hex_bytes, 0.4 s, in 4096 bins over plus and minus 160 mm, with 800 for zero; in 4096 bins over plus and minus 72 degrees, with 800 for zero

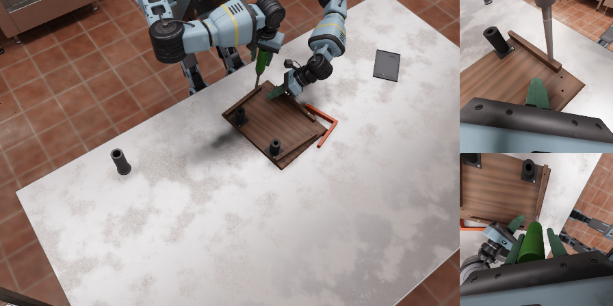R 113 1001 913, -5 100 1, -93 -5 36, 42. L 161 1169 889, -77 63 -12, 12 33 94, 0. Base. Camera 1961, 1 88 48, 100 -1 0

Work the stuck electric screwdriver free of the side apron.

7EF80386B7F97EF7FF9DB800800800800800800FF7800800800
